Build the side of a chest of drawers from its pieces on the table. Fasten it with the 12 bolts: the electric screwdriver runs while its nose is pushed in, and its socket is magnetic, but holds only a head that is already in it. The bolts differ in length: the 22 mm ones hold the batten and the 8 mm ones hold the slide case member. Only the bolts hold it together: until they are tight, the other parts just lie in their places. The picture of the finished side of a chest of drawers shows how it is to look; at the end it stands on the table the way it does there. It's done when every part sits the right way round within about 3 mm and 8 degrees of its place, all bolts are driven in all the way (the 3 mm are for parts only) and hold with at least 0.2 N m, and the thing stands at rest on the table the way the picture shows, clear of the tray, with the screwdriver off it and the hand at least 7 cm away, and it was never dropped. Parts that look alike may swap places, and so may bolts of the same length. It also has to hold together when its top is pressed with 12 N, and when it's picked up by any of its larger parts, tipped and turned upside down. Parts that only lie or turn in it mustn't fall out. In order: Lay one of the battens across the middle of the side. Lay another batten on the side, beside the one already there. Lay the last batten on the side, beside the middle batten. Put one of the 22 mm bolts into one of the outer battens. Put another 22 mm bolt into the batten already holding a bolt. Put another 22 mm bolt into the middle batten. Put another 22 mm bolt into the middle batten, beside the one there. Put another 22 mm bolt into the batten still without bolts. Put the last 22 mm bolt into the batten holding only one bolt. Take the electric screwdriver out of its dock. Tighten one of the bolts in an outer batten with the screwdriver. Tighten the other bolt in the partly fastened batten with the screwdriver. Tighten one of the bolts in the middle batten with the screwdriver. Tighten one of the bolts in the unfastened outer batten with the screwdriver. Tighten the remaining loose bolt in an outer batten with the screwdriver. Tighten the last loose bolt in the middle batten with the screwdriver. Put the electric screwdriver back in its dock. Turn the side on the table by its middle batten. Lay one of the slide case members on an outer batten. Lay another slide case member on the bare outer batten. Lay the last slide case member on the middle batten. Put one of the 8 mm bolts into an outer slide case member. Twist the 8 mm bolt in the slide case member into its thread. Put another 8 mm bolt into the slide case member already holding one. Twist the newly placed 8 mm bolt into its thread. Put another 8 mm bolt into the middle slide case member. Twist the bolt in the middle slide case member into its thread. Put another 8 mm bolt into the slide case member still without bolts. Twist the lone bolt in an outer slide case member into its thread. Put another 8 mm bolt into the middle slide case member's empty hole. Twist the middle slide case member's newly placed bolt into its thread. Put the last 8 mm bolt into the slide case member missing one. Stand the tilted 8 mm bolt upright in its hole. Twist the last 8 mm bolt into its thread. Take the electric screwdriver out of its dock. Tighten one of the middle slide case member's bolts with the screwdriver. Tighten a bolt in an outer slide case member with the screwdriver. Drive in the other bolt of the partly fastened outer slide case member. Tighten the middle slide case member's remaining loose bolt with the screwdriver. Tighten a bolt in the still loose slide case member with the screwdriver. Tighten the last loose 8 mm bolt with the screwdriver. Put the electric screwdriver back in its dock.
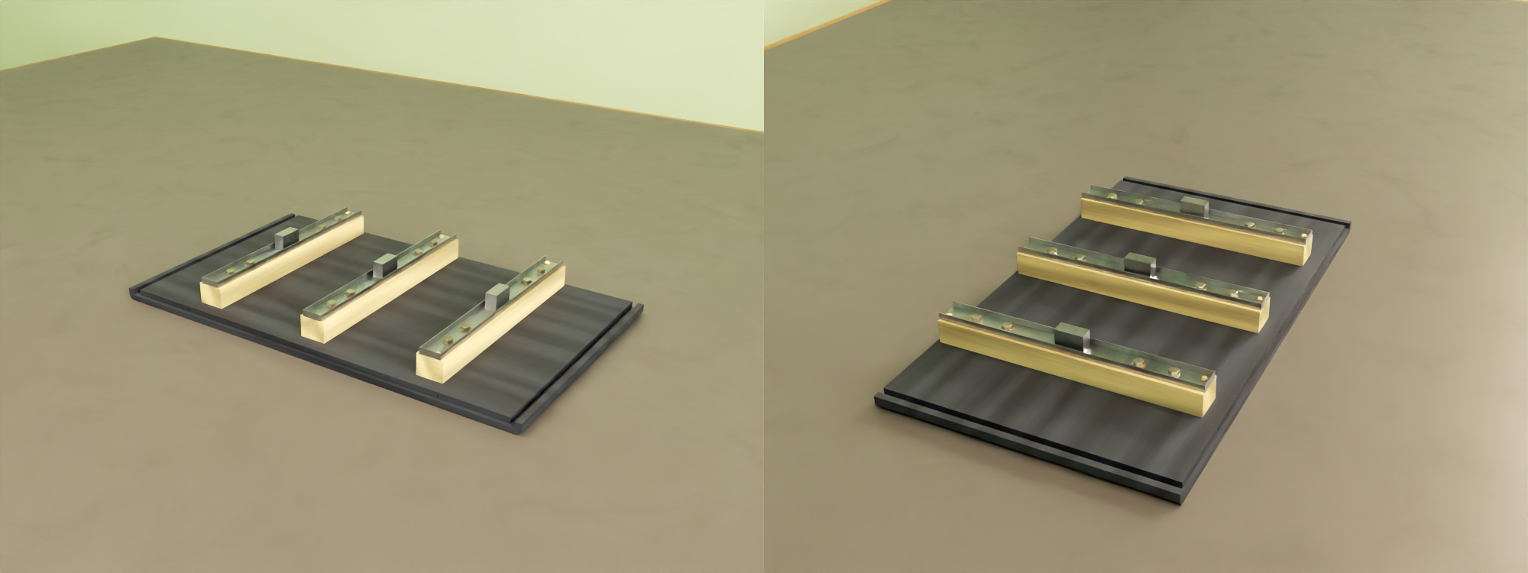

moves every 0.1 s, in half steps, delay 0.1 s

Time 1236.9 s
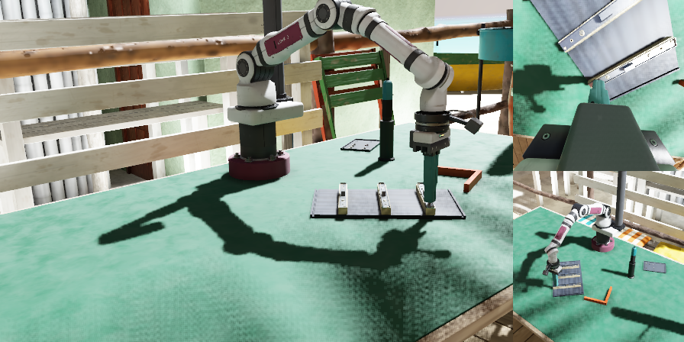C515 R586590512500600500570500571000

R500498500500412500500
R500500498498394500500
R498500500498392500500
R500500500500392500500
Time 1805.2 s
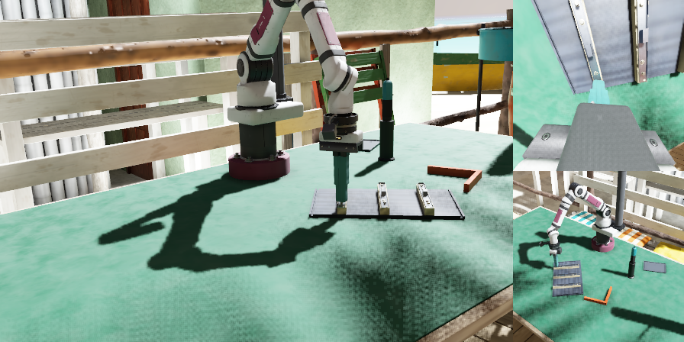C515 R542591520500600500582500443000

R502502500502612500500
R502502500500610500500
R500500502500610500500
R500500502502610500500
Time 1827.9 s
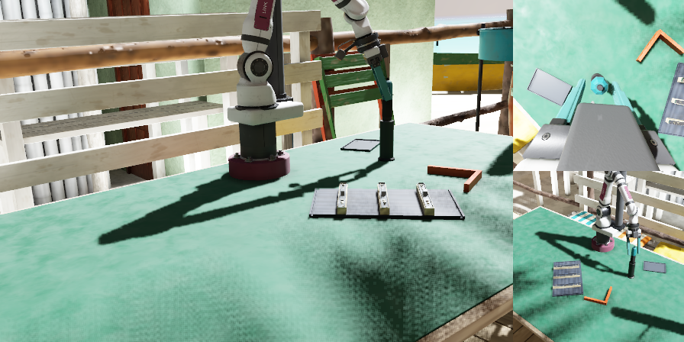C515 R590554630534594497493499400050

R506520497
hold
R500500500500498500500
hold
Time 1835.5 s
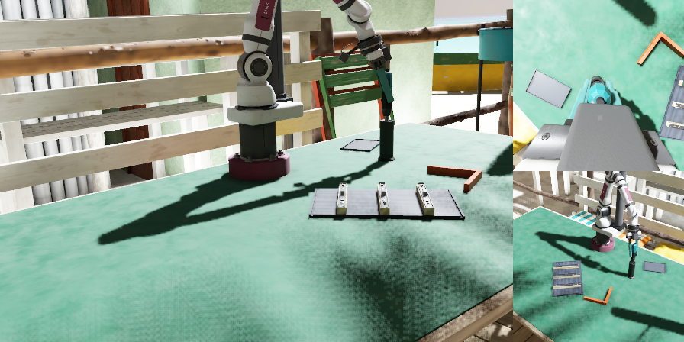C515 R592556630534594498494500400027

R500398502
R500404500
R502416498500500498500
R506442477500504498500
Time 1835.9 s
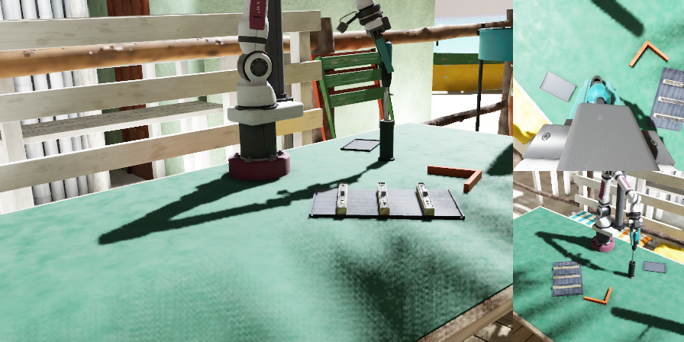C515 R592533630535594498494500400027

R509466453500508498500
R510488426500510500500
R512500406498512500500
R507508395498514498500
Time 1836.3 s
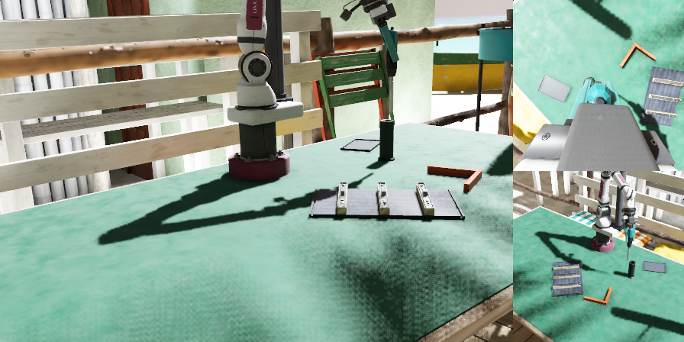C515 R594527618535594497489501401027

R501510393498516498500
R494514392496516500500
R486518391496516500500
R481522393496516500500
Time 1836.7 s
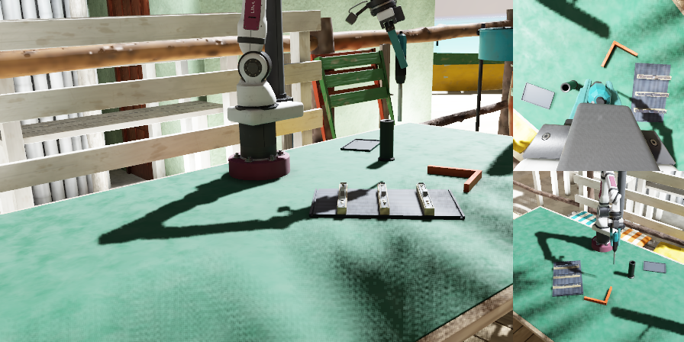C515 R593530596535594493478501402027

R475526394498516500500
R469530397498516500500
R463532399496516500500
R460532404496514502500
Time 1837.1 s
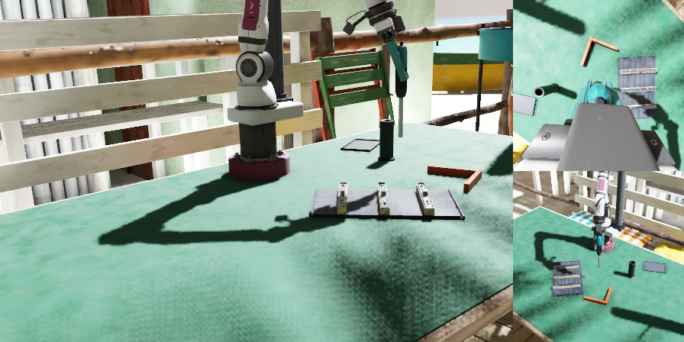C515 R589535577534593490469501405027

R454534406498514502500
R450538409498514500500
R448540413496514500500
R452540427496514502500
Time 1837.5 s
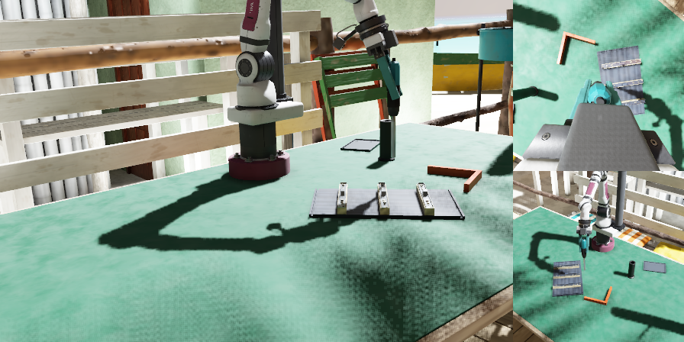C515 R578544555533593486459501409027

R460538444498510502500
R476536466498506502500
R491530487
R498518498
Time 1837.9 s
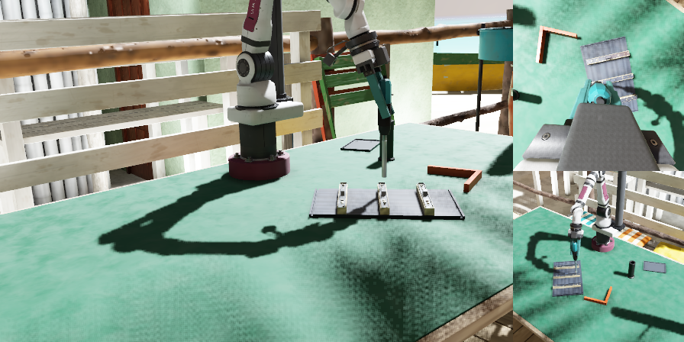C515 R572552545531594483454500411027

R500506500
hold
hold
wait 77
R498502502
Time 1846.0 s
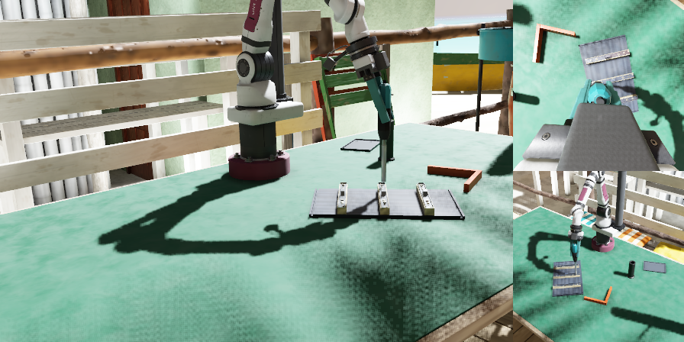C515 R572554545531594483454499411027

R496506504
R496508504
R498508504
R500508502
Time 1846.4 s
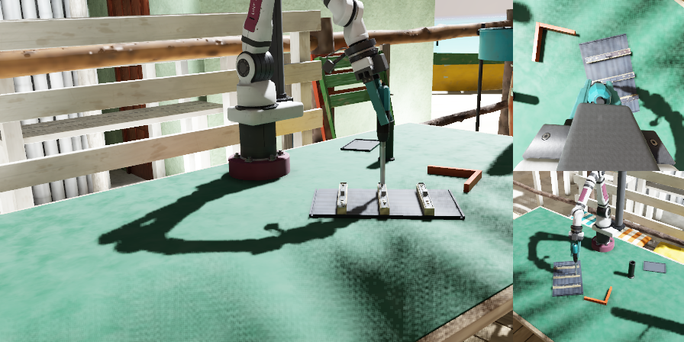C515 R571555545531594483454499411027

R500508500
hold
hold
hold
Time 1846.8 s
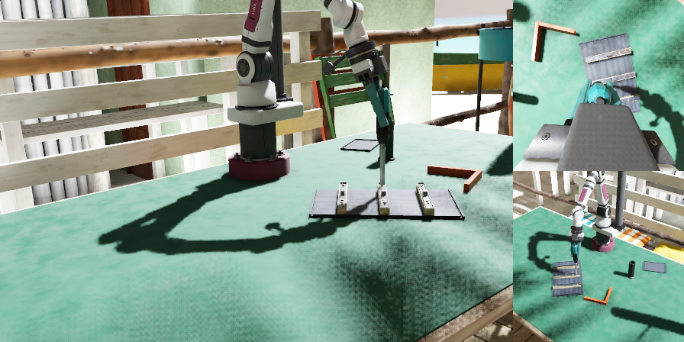C515 R571556546531594483454499411027

hold
hold
hold
hold
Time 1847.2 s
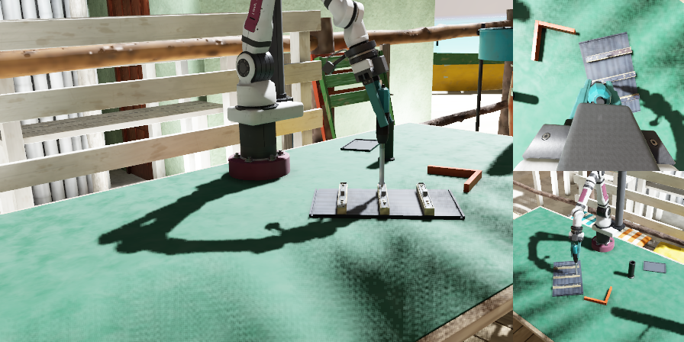C515 R571556546530594483454499411027

R500504500
hold
hold
hold
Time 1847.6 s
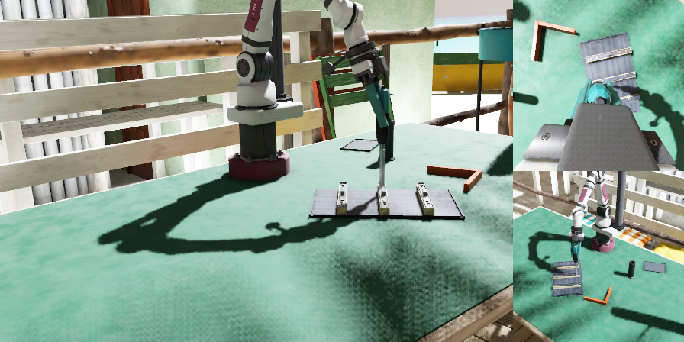C515 R571557546531594483454499411027

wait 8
R500504500
R500506500
R500508500
hold
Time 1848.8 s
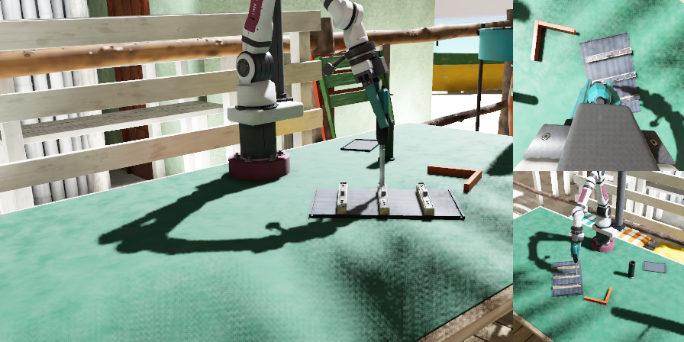C515 R571557546531594483454499411027

R502508500
hold
R500506500
hold
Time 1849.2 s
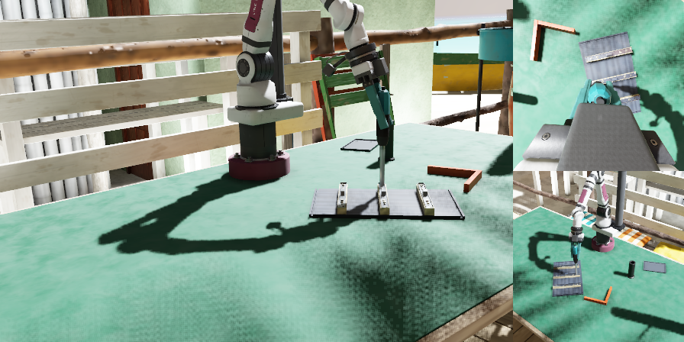C515 R571557546531594483454499411027

hold
hold
hold
hold
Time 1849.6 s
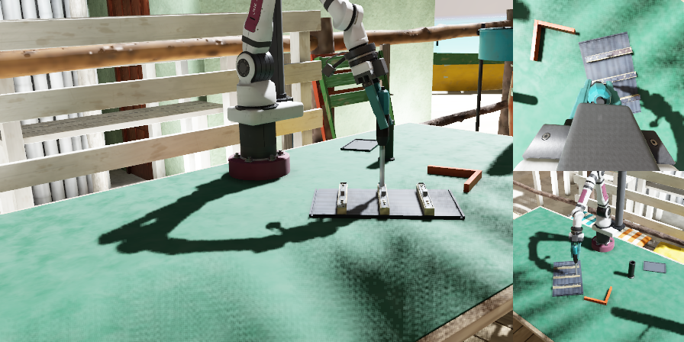C515 R571557546531594483454499411027

hold
R502506500
hold
R500506500
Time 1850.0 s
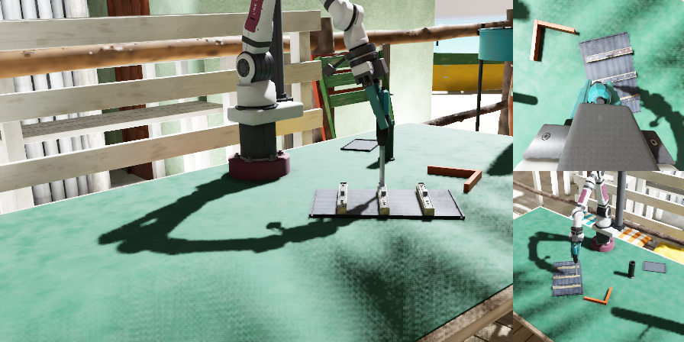C515 R571558546531594483454499411027

R500506500
hold
hold
hold
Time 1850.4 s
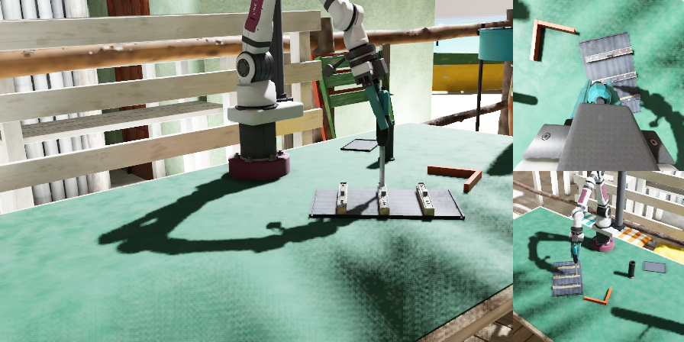C515 R571558546531594483454499411027

R500506500
hold
R500506502
hold
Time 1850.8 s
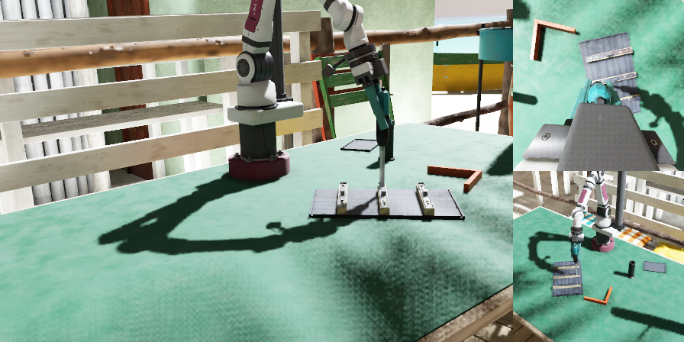C515 R571558546531594483455499411027

R500506500
hold
hold
hold
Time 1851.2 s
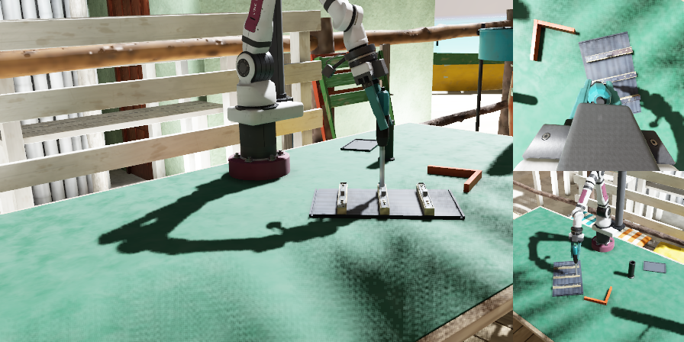C515 R571558546531594483454499411027

hold
hold
hold
hold
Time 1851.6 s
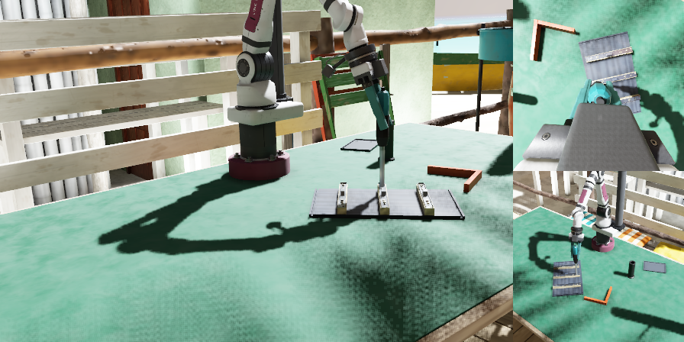C515 R571558546531594483454499411027

hold
hold
hold
hold
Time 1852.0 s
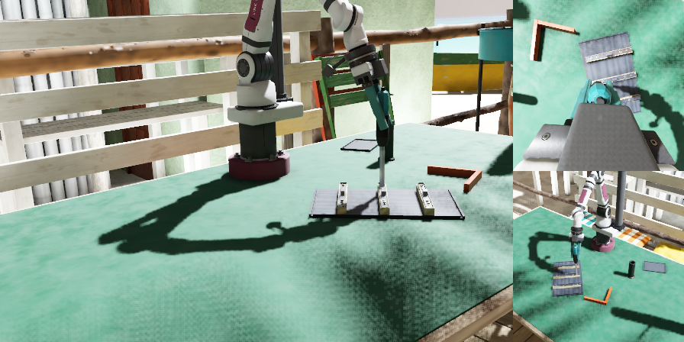C515 R571558546531594483454499411027

hold
hold
hold
hold
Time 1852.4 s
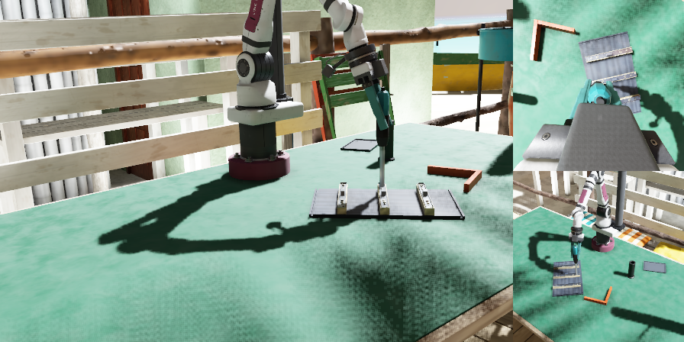C515 R571558546531594483454499411027

hold
hold
hold
hold
